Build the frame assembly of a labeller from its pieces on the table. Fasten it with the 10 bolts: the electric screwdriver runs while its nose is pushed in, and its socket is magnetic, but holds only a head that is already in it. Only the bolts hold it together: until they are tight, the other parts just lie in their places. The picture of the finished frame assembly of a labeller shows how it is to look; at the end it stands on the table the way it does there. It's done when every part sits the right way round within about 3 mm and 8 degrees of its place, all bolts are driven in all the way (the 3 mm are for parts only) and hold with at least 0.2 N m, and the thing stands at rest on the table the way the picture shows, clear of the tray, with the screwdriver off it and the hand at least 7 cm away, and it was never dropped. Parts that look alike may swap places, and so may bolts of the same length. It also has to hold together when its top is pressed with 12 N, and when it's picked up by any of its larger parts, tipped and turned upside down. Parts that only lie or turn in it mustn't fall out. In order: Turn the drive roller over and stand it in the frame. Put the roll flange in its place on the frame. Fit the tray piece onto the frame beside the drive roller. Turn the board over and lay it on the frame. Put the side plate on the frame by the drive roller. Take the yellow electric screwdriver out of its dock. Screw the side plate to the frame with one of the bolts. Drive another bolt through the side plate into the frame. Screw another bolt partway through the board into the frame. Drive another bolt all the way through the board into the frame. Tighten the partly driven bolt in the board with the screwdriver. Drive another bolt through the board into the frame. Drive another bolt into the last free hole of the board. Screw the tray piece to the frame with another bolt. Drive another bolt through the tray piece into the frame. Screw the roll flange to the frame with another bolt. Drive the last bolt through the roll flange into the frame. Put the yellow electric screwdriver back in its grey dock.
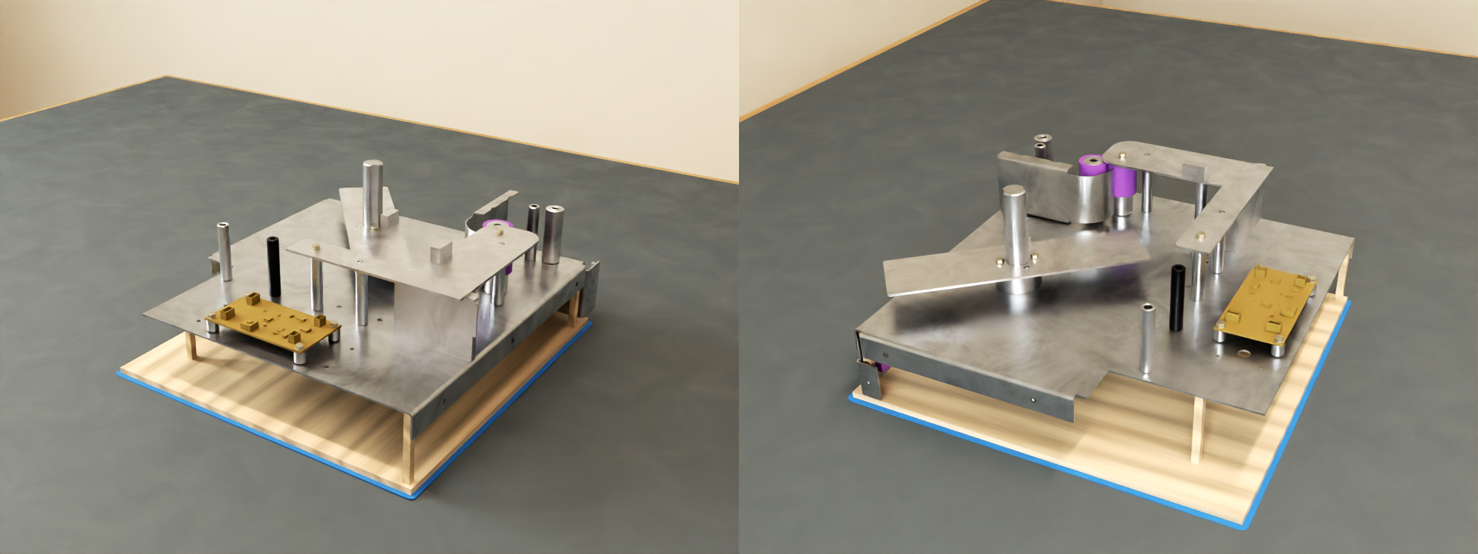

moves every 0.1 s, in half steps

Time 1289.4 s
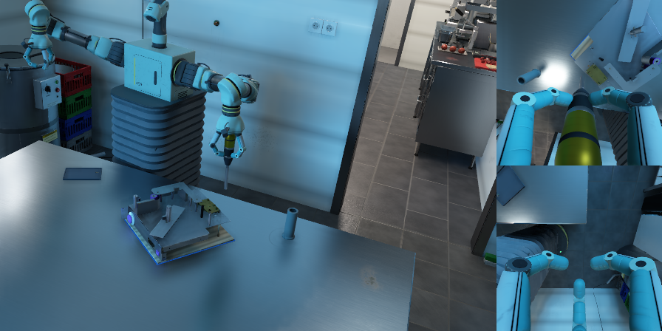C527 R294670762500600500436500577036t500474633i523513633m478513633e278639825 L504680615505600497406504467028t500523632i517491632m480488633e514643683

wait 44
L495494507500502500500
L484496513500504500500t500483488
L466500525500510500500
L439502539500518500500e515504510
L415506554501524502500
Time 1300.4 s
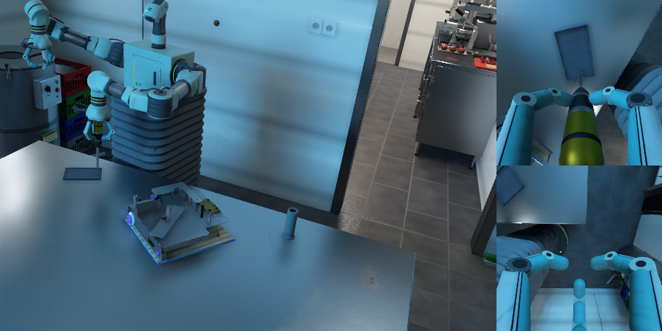C527 R293670762501600500436500577036t500474633i523513633m478513633e278639825 L370715695495600497450500586028t500524632i516491632m479489633e437660667

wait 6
Li480511483
hold
hold
L500498500499500498500
L497502499
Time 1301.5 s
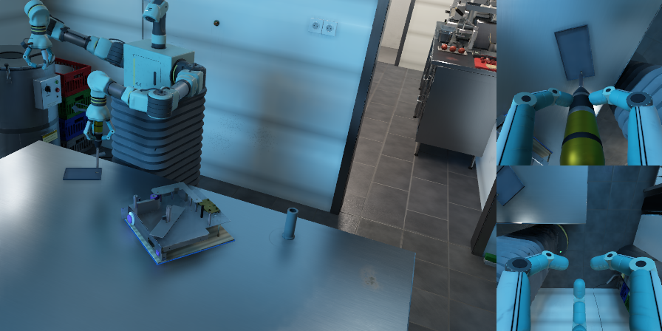C527 R293670762501600500436500577036t500474633i523513633m478513633e278639825 L370716694495600497450500586028t500524633i516491632m479489633e437660667

L496506500501500497500t500482487
L496506500503500496500
L496506500
L496506500503500496500
L496508500
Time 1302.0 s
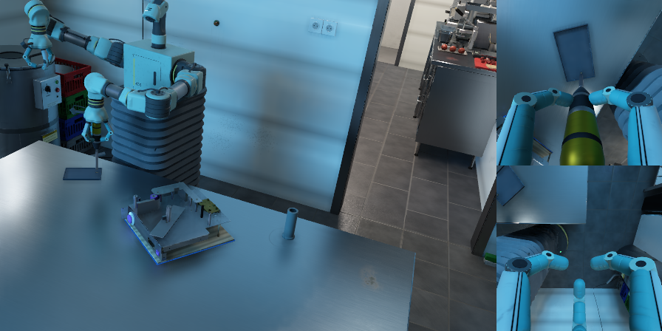C527 R293670762501600500436500577036t500474633i523513633m478513633e278639825 L369718694498600498450501586028t500524632i516492632m479489633e435661668

L495508498501500497500
L497506499
L500504500
L503502501
L503502501
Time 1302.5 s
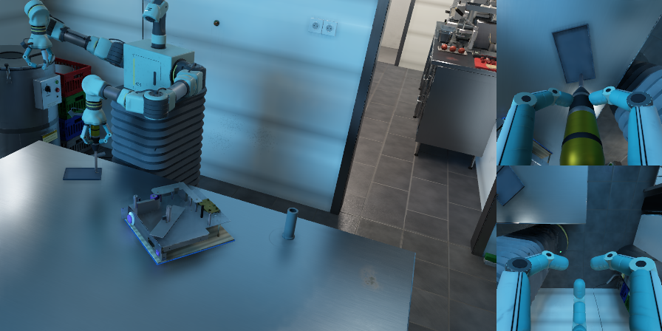C527 R293670762501600500436500577036t500474633i523513633m478513633e278639825 L368720694499600498450501587028t500524632i516492632m479489633e433662668

L503502501i481511484
L503502501
L504502503
L504502503
L504502503
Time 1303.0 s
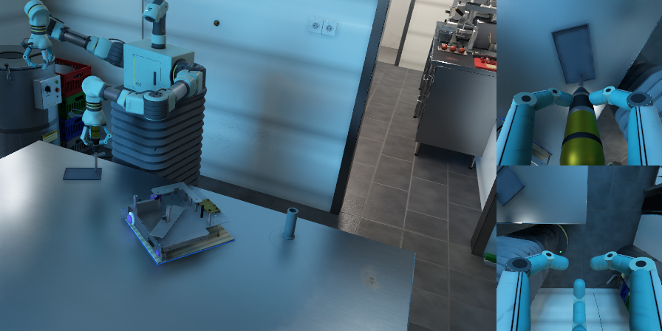C527 R293670762501600500436500577036t500474633i523513633m478513633e278639825 L368721694499600498450501586028t500524632i516492632m479489633e433663668

L503496501
hold
hold
hold
hold
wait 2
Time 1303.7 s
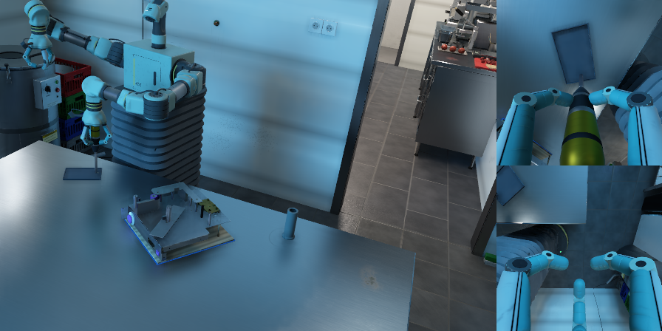C527 R293670762501600500436500577036t500474633i523513633m478513633e278639825 L368721694499600498450501586028t500524632i516492632m479489633e433663668

hold
hold
hold
hold
hold
hold
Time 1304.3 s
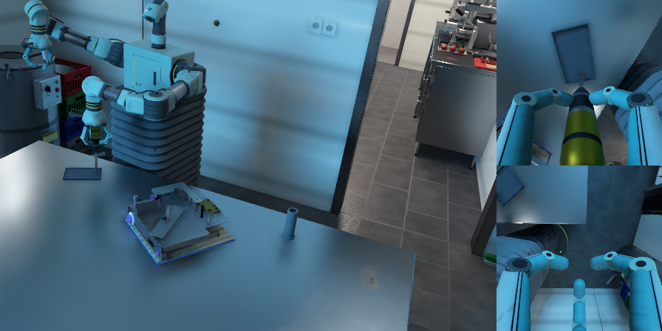C527 R293670762501600500436500577036t500474633i523513633m478513633e278639825 L368721694499600498450501586028t500524632i516492632m479489633e433663668

Li481511485
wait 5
Lt500481487i482511485
hold
hold
Lm523517479
hold
hold
hold
L504498500500492500500
L505498497500464500500
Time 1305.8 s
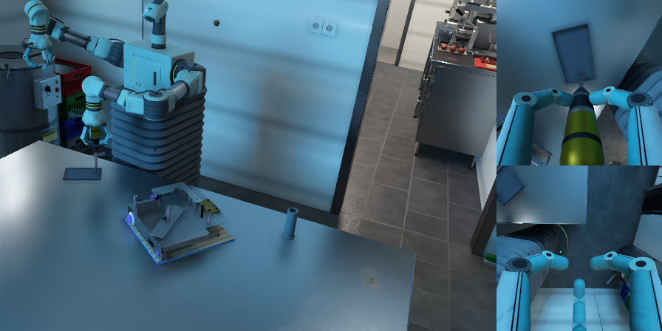C527 R293670762501600500436500577036t500474633i523513633m478513633e278639825 L368721694499600498449501586028t500524632i516492632m479489633e433663668

L506498495500436500500
L506498495500416500500
L506498495500408500500
L507498496500406500500
L509498495500406500500e502534504
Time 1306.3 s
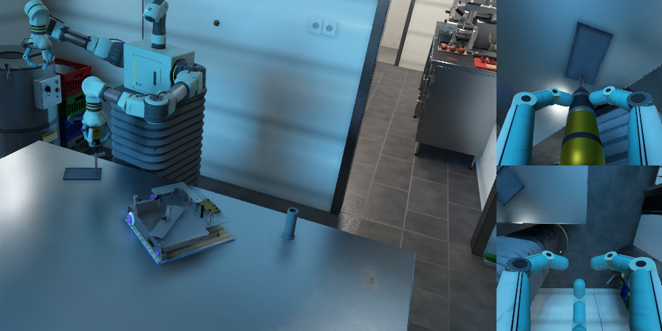C527 R293670762501600500436500577036t500474633i523513633m478513633e278639825 L368721693500600498415501552028t500524632i516492632m479489633e434666668

L510498497500406500500
L511498499500406500500
L509498500500406500500
L510498502500406500500
L510496502500406500500e501516502
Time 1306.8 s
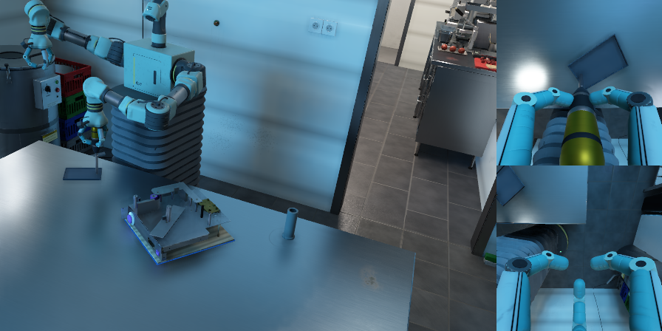C527 R293670762501600500436500577036t500474633i523513633m478513633e278639825 L370721692501600499402501479028t500524632i516492632m479489633e434673669

L508496503500416500500t500481486
L506494503498444501500
L504490503
L504482503500492500500i482511486
L503476501
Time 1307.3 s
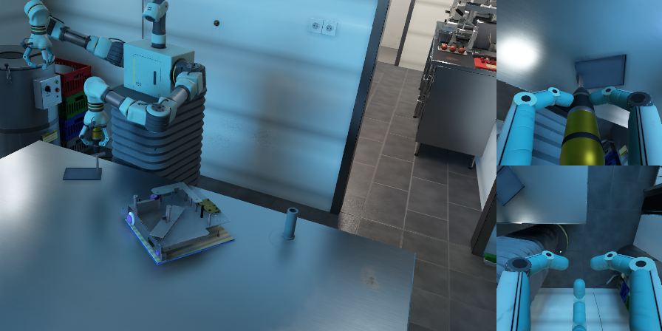C527 R293670762501600500436500577036t500474633i523513633m478513633e278639825 L371720693501600499417501444028t500524632i516492632m479489633e435674669

L503474501
L503474501
L503478501
L503482501
hold
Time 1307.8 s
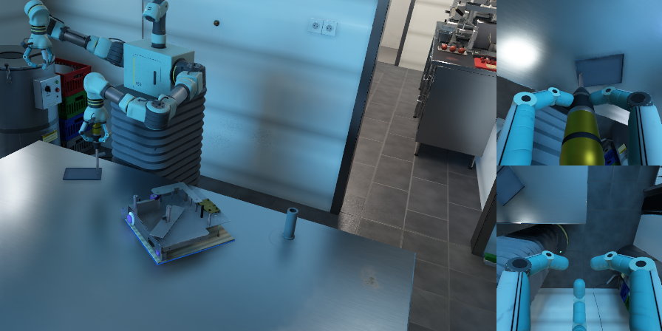C527 R293670762501600500436500577036t500474633i523513633m478513633e278639825 L371716693502600500417501444028t500524632i516492632m479489633e434671669

hold
hold
hold
hold
Li483511486
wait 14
L503494501500502500500i483511487
L503492501500508500500
L503492501500520500500
